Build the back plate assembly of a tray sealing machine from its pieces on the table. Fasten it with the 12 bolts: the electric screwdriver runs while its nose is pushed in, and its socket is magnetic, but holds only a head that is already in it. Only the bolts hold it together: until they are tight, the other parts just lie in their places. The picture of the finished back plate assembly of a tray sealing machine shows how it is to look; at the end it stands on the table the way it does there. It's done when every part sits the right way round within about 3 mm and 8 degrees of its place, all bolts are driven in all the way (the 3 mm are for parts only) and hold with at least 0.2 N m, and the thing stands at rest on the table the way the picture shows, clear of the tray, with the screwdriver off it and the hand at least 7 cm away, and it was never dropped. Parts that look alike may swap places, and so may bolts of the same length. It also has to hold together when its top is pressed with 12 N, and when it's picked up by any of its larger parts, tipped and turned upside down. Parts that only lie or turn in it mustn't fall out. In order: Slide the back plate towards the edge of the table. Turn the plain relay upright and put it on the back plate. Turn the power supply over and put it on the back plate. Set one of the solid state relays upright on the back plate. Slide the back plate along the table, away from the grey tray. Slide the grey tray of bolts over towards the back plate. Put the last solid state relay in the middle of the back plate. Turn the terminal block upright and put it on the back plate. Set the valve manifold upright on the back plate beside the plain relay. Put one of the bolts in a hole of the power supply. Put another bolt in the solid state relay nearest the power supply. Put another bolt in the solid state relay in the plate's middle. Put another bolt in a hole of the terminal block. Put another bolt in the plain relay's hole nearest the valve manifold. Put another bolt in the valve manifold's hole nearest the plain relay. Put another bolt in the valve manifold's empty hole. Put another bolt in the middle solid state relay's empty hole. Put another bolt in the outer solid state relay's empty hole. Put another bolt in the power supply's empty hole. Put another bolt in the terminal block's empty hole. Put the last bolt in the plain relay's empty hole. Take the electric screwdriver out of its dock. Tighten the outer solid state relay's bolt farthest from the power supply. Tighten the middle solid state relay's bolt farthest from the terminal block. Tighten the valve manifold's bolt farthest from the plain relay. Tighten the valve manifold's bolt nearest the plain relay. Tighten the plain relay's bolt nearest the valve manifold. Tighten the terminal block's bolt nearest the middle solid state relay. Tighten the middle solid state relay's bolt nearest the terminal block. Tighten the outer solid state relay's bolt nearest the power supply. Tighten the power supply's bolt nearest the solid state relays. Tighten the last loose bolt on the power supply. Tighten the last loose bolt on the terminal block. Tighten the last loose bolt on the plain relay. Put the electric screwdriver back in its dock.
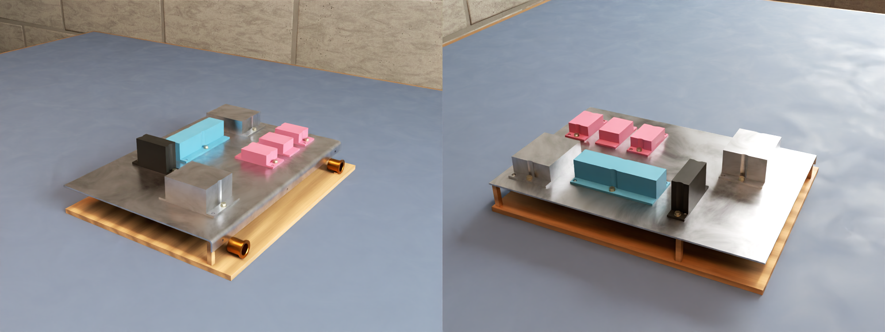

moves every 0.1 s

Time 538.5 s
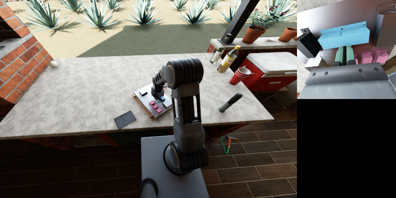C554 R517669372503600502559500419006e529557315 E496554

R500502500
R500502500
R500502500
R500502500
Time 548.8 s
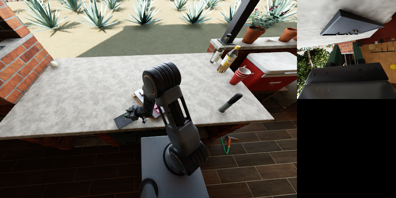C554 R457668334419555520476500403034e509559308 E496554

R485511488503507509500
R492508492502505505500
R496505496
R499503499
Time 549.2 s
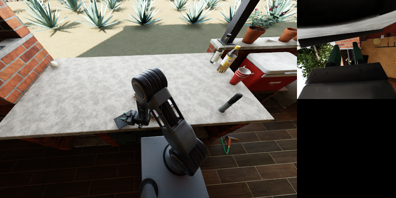C554 R453672330416547528469500405034e501565309 E496554

R500501500
hold
hold
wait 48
R500500500500500501478
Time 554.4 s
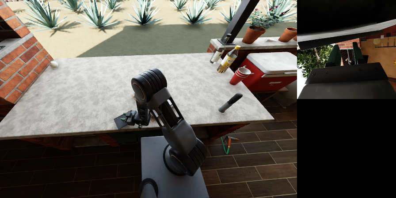C554 R453672330416547527469500405034e500565309 E496554

R500501500500501501500
R500502499500502500500
R499502499500502500500
R499502499500502500500
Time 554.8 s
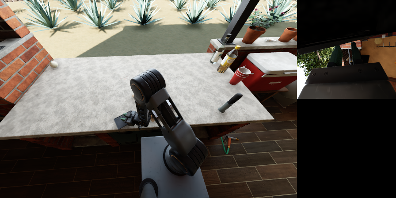C554 R452673330417547529467500406023e499566309 E496554

R500503500
R500504500
R500504500
R500504500
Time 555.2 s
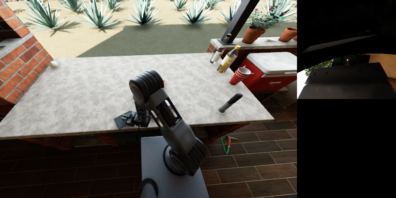C554 R452675330417547530466500406012e498567309 E496554

R500503500
R500503500
hold
R500500500
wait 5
R500500500500500500488
R501500499
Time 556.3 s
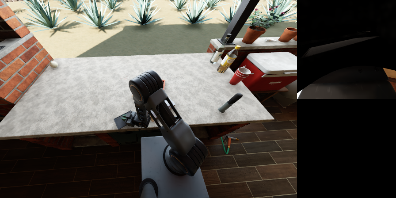C554 R452676330417547530466500406012e498568310 E496554

hold
R500500500
hold
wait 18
R500499500
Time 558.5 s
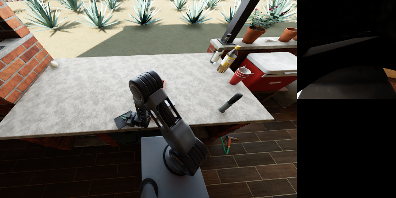C554 R452676329417547530466500406006e498568310 E496554

R501497501
R502495502500499499500
R505492506499497497500
R509489511498494494500
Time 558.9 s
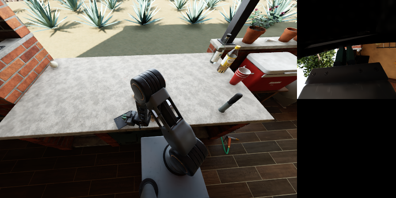C554 R454673331417548528468500405006e501565310 E496554

R515487518497491490500
R521486524496489487500
R523487527496487485500
R523489528497486485500
